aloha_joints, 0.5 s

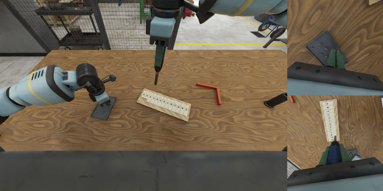R joints 138 19 -84 91 108 -101 1, 488 -53 1064, 0 0 -100, -96 29 0, 28. L joints 98 47 -79 113 -106 88 8, 467 195 804, 3 -5 -100, -85 -53 0, 2. Torso joints 369. Base. Head 0 55. Camera 200 0 1259, 57 0 -82, 0 -100 0
[1.710, 0.813, -1.374, 1.980, -1.849, 1.540, 0.133, 0.02, 2.412, 0.336, -1.473, 1.585, 1.880, -1.764, 0.017, 0.26, 0.369, 0.000, 0.000, 0.000, -0.001, 0.959]

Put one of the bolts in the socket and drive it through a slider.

[1.590, 0.848, -1.216, 1.975, -1.646, 1.083, -0.394, 0.05, 2.409, 0.336, -1.475, 1.586, 1.879, -1.762, 0.017, 0.00, 0.370, 0.000, 0.000, 0.000, -0.002, 0.959]
